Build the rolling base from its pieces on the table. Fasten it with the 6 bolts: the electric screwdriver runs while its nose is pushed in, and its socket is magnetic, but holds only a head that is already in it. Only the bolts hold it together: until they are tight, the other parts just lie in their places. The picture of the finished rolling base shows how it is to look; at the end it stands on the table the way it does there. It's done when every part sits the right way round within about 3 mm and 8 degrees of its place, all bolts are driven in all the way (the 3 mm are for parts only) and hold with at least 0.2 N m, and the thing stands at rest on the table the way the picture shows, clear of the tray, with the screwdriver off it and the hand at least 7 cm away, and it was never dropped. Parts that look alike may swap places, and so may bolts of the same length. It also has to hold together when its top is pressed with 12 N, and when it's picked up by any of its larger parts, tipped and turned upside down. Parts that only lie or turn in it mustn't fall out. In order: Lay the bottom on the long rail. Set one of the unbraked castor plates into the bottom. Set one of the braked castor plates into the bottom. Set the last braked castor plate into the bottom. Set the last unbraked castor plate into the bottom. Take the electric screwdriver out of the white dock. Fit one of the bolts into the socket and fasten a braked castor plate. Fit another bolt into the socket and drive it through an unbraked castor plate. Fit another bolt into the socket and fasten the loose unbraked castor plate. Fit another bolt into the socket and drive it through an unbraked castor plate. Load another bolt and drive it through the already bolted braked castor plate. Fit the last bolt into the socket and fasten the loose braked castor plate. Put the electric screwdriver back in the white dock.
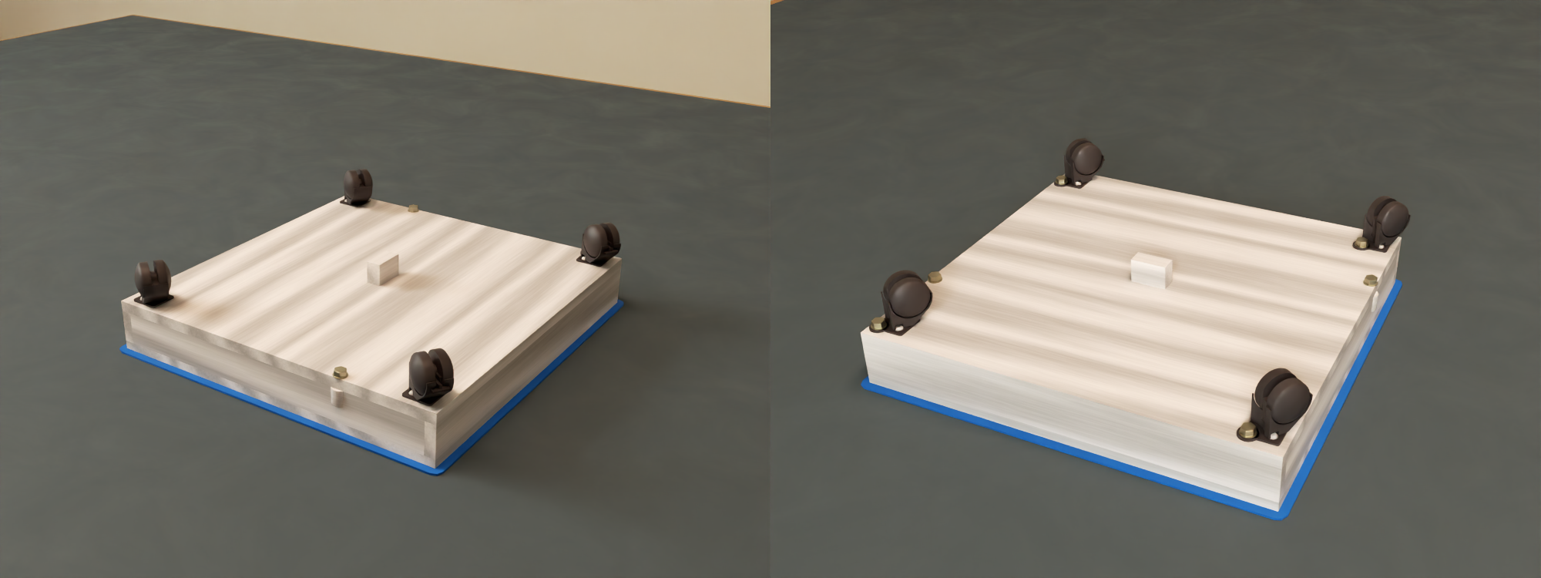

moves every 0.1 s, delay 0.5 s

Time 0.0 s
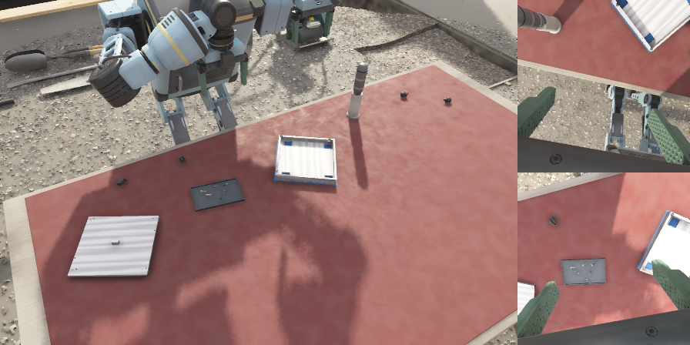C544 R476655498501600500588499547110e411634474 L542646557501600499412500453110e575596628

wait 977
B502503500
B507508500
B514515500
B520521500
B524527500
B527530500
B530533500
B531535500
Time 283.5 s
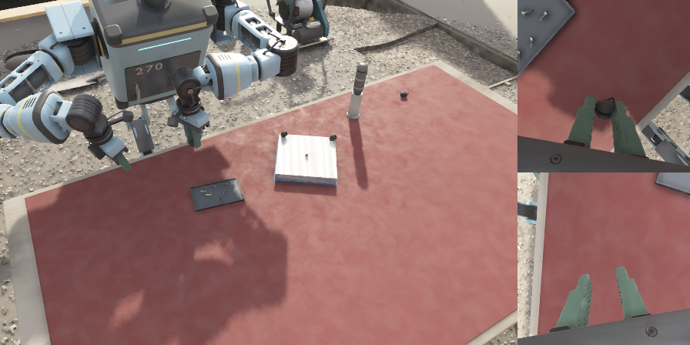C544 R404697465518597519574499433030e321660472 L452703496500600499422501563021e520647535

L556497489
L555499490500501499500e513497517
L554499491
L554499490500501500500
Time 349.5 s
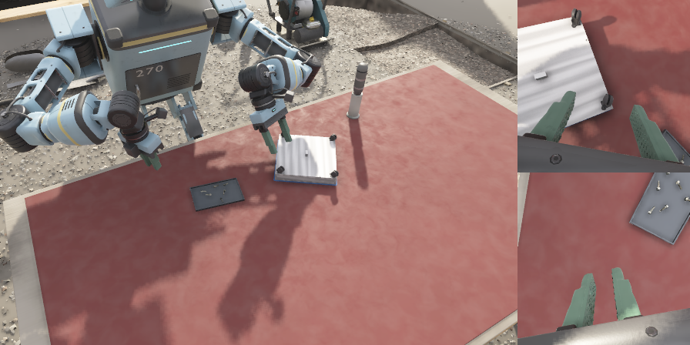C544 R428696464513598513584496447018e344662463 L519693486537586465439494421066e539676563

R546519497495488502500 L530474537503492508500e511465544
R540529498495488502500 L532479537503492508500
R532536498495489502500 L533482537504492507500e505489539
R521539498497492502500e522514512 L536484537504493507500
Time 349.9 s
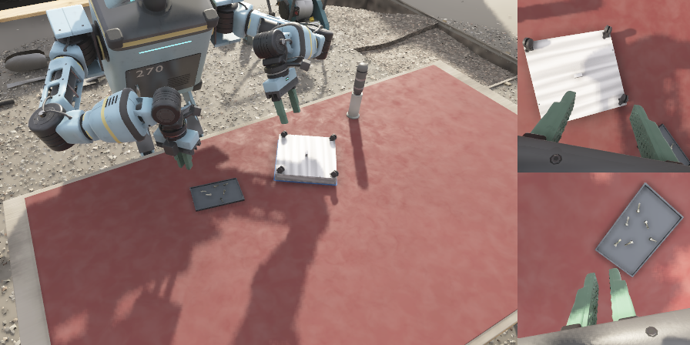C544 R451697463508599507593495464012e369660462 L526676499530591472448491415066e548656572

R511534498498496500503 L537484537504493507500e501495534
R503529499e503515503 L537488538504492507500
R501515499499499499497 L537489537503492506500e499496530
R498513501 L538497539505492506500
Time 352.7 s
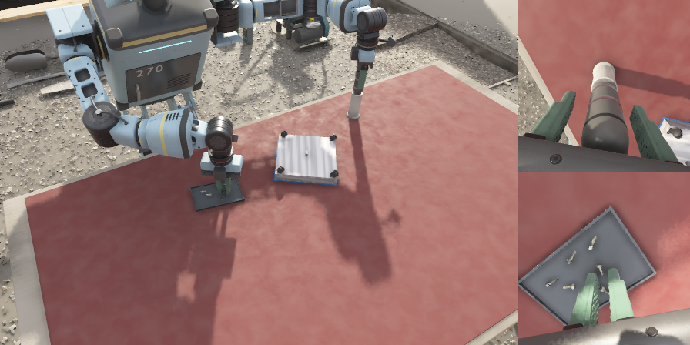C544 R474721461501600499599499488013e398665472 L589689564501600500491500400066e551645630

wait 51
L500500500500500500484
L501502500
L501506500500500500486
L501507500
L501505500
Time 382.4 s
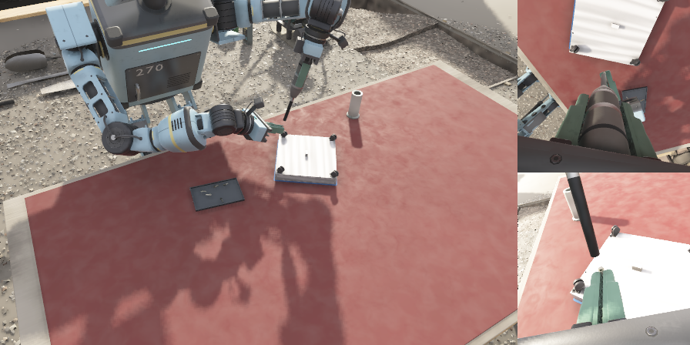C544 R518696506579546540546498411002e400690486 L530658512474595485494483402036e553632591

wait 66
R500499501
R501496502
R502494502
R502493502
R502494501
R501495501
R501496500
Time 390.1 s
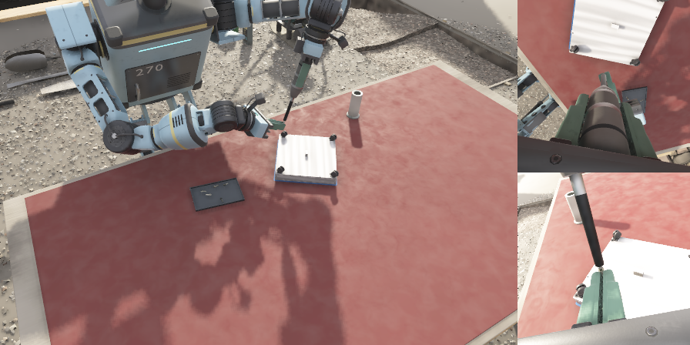C544 R519693507579546540546498411002e402688486 L530658512474595485494483402036e553632591

R501495501
R502494501
R503493502
R503493502
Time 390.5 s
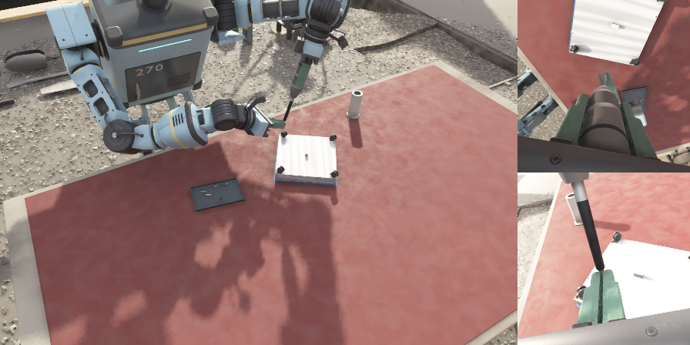C544 R519692507579546540546498411002e402688486 L530658511474595485494483402036e553632591

R502493502
hold
hold
R500498501 L498504500
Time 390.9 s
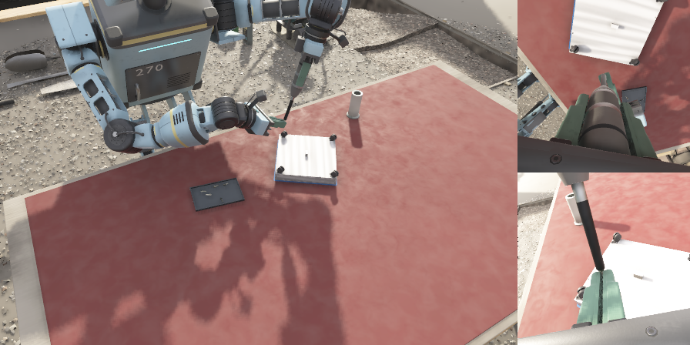C544 R520691507579547540546498411002e403687486 L530657512474595485494483402036e553631592

R499501500 L499503500
R499502500 L499502500
hold
hold
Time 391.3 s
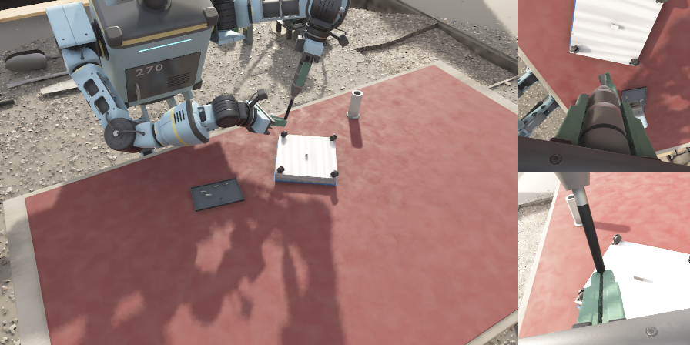C544 R520690507579548540546498411001e403686486 L530657512474595485494483402036e553631591

hold
hold
Re497493493
hold
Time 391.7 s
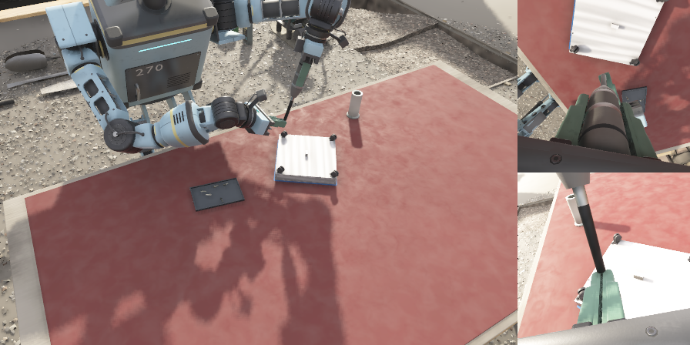C544 R520691507579547540546498411001e403687486 L530658512474595485494483402036e553632592

R500499500500500499500
hold
R500499500
hold
hold
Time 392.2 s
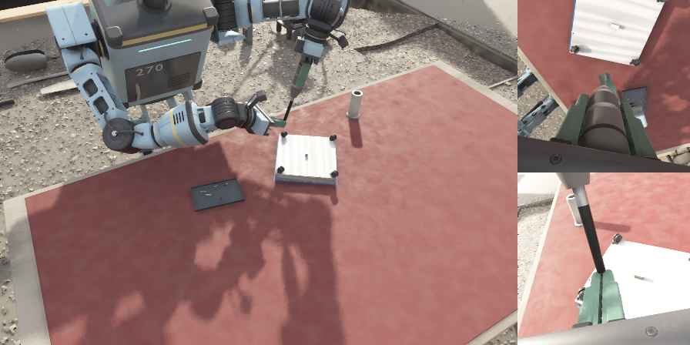C544 R520691507579547540546498411001e402686485 L530658512474595485494483402036e553632592

hold
hold
hold
hold
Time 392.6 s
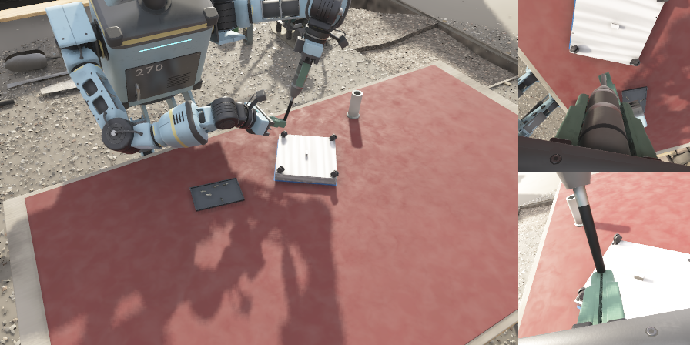C544 R520691507579546540546498411001e402685484 L530658512474595485494483402036e553632592

hold
hold
hold
hold
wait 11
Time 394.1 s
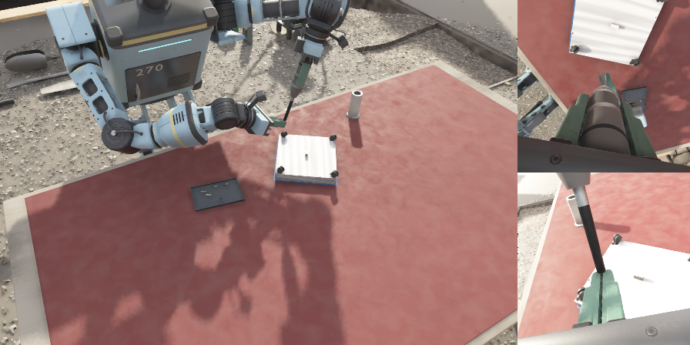C544 R520691507579546540546498411001e402685484 L530658512474595485494483402036e553632592

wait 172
R500500500500500500514
R500500500500500500512
hold
hold
R497500499
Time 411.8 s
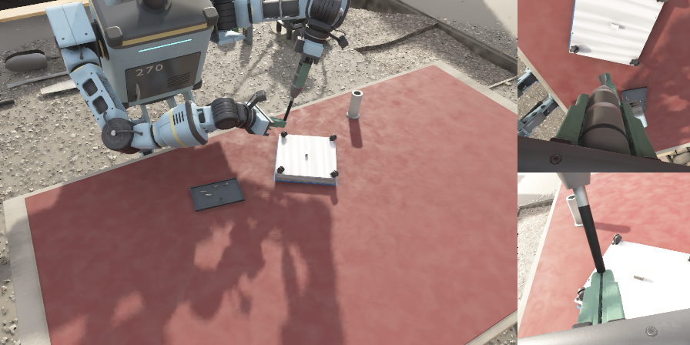C544 R520691507579546540546498411001e402685484 L530658512474595485494483402036e553632592

R490499495
R481498489500501502500 L502498496
R470498481500502508503 L506498487501500498500
R462498474500504514500 L512499476502500496500
R457499467499507521495 L518500464503499493500
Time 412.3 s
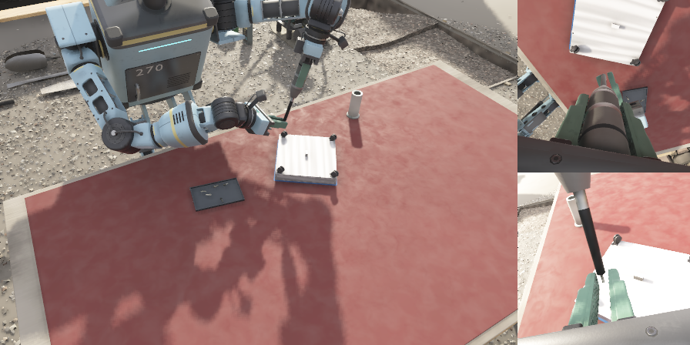C544 R520691507579546540546498411013e402685484 L530658512474595486493483402036e553632592

R456501463499509526500 L522503457504499491500
R456503461498510528500 L524507453505500490500e479489448
R457507460497511528500 L524513453505500490500
R457510459496513528500 L522522456505499489500
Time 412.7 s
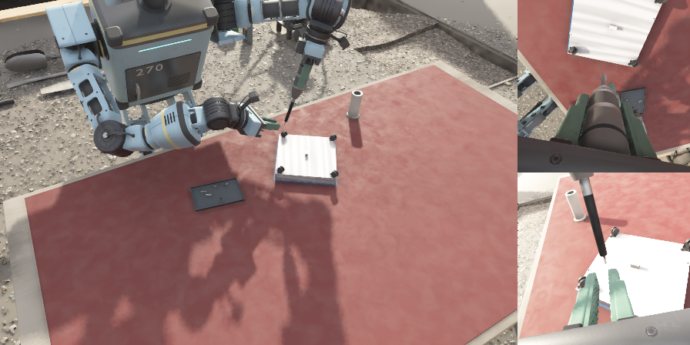C544 R512690503577550539545500411016e396685480 L531658509475596486493484402036e553631589

R458513460494514527500 L517530464505499490500
R460521462493514526500 L512534475504500492500
R463528465492514525500 L508532486502500494500
R468535471491515524500 L504526495e498509496
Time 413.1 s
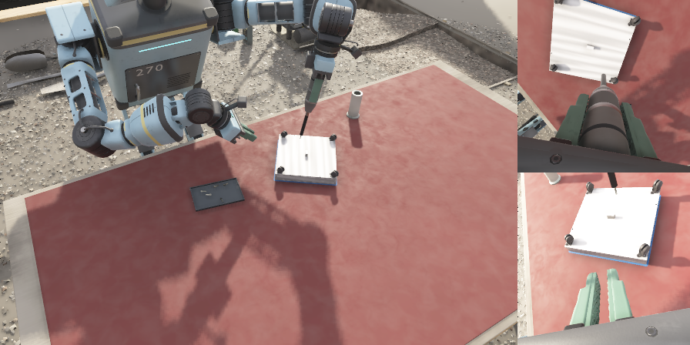C544 R493691488560574530531512406011e388674471 L540660492485599492492491401036e546628570

R475539478491513521500e508499504 L502517499
R484539487494509515500 L501507501e501502501
R492531493496505508500e505505507
R495530499 Le501505499
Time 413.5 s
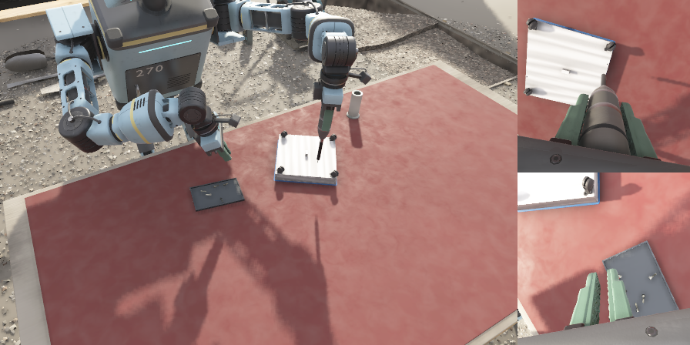C544 R475697471532594514506513401011e384665466 L547672477499600499492499400036e536630552

R501513498e500502504
R499512502
hold
hold
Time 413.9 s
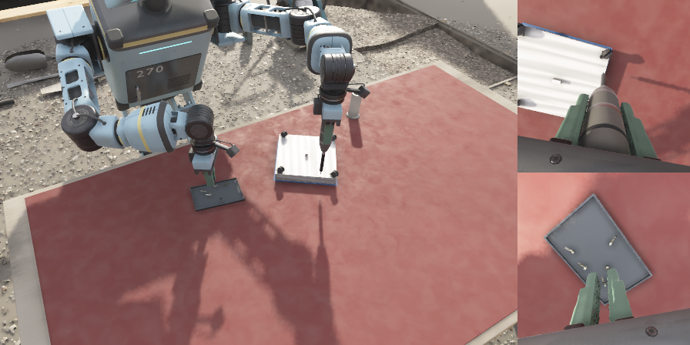C544 R465712462505600500486501401011e387665467 L548679475502600499492499400036e536632551

hold
hold
hold
hold
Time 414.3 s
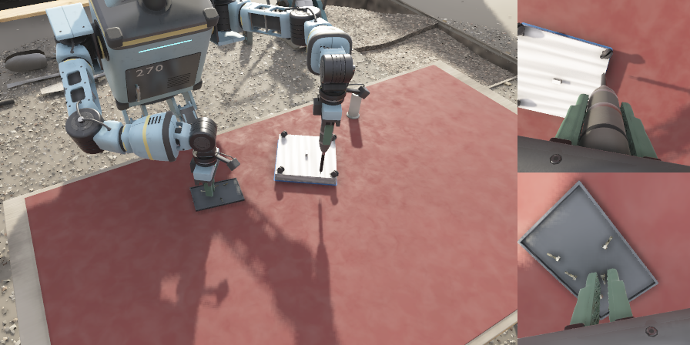C544 R464720461501600499484499401011e387667468 L548679475502600499492500400036e536632551

hold
hold
hold
hold
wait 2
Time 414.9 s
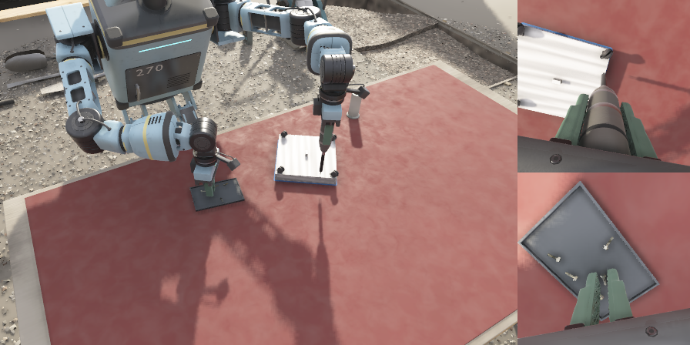C544 R464721461501600499484499401011e387668468 L548680475501600500492500400036e536632551

hold
hold
hold
hold
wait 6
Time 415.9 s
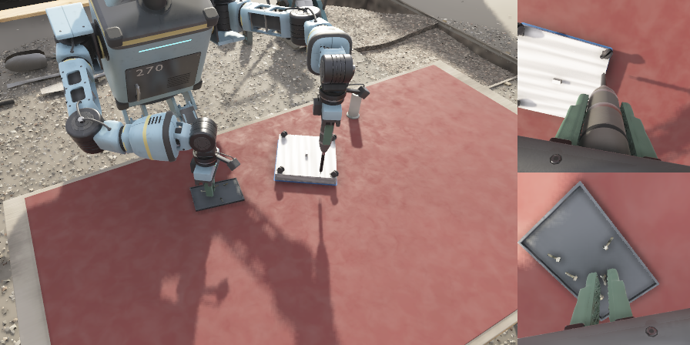C544 R464721461501600499484499401011e387668468 L548680475501600500493500400036e536632551

hold
hold
hold
hold
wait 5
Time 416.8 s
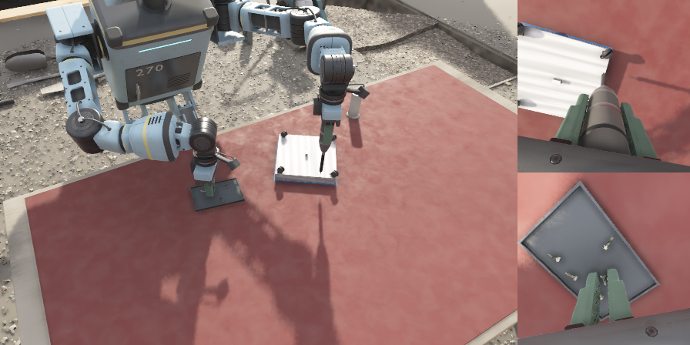C544 R464721461501600499484499401011e387668468 L548680475501600500492500400036e536632551

hold
hold
hold
hold
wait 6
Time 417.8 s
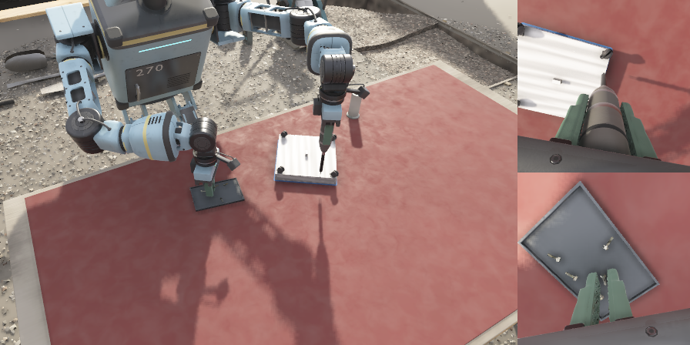C544 R464721461501600499484499401011e387668468 L548680475501600500492500400036e536632551

hold
hold
hold
hold
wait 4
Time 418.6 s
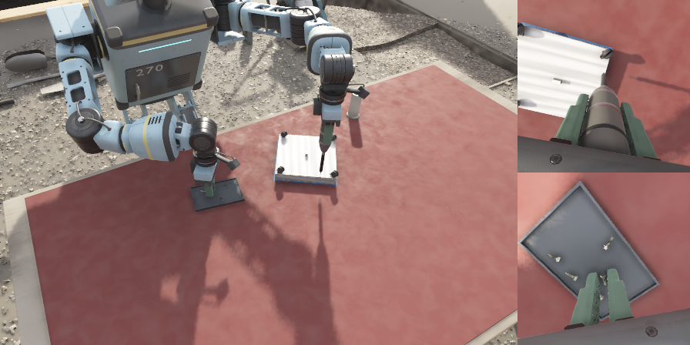C544 R464721461501600499484499401011e387668468 L548680475501600500492500400036e536632551

hold
hold
hold
hold
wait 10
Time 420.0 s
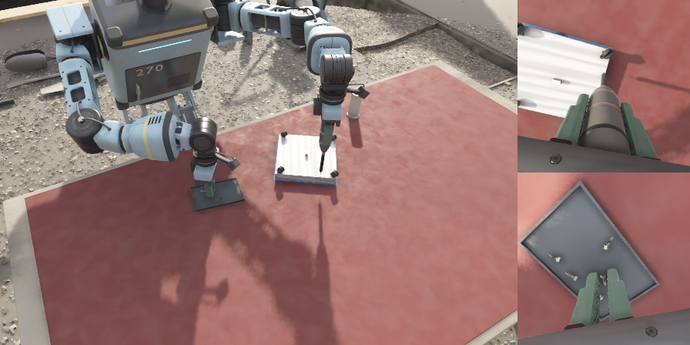C544 R464721461501600499484499401011e387668468 L548680475501600500492500400036e536632551

hold
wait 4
L499500500
L499502499
L499504499
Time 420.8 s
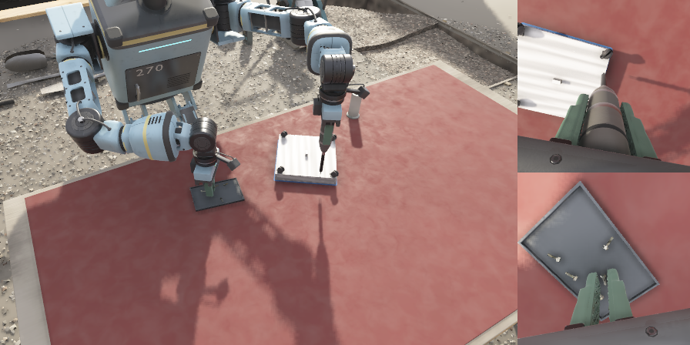C544 R464721461501600499484499401011e387668468 L548680475501600500493500400036e536632551

L500504500
L500502501
L500501501
L499501500
L500501500
L500501500
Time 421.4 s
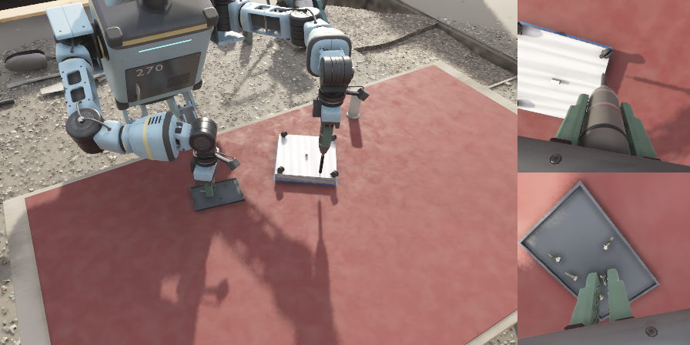C544 R464721461501600499484499401011e387668468 L548682475501600500492500400036e536633551

hold
hold
hold
Le500524497
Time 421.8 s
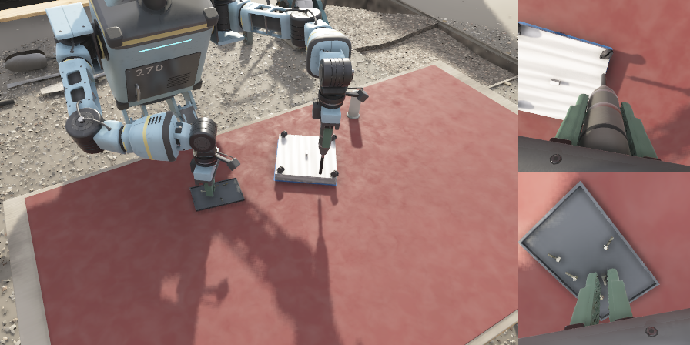C544 R464721461501600499484499401011e387668468 L548683475502600500493500400036e536634551

Re500500500
Le500510499
R501497499
hold
hold
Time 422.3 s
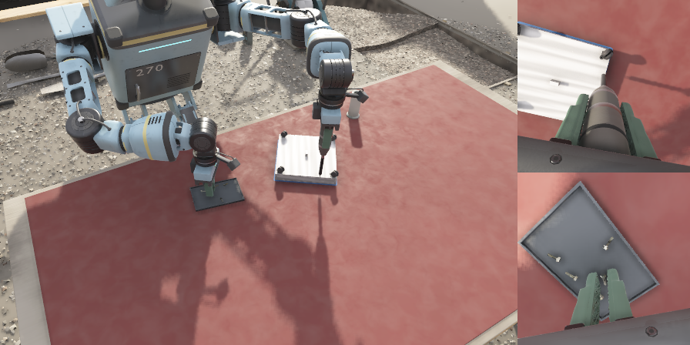C544 R464721461501600499484499401011e387668468 L548683475501600500493500400036e536634551

hold
hold
hold
L500499500
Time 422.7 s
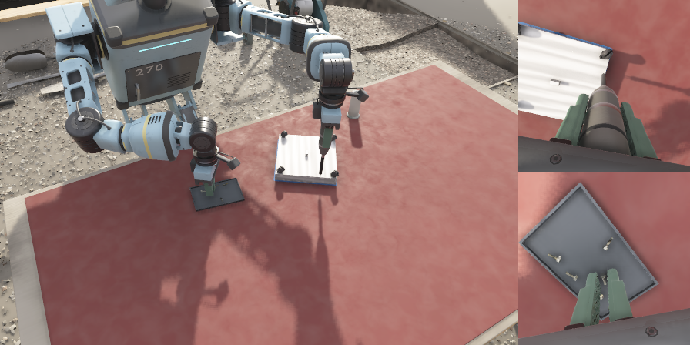C544 R464721461501600499484499401011e387668468 L548683475502600500493500400036e536640551

L500502500
L500504500
L501505500
L501505500
L500506500
hold
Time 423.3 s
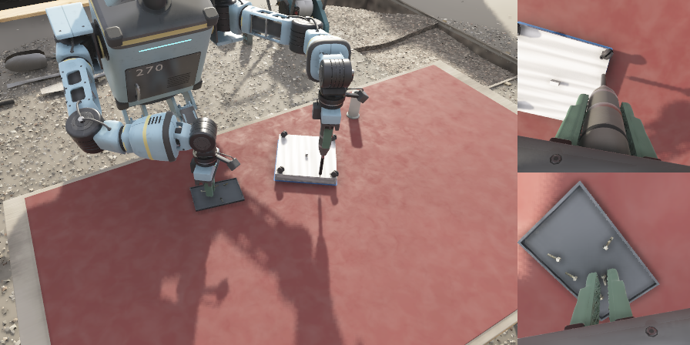C544 R464721461501600499484499401011e387668468 L548683475502600500493500400036e536640551

hold
L501505500
hold
hold
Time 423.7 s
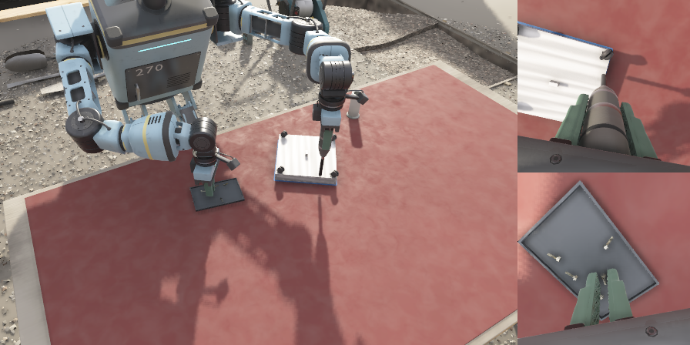C544 R464721461501600499484499401011e387668468 L548685475501600500493500400036e536641551

hold
L500505500
hold
hold
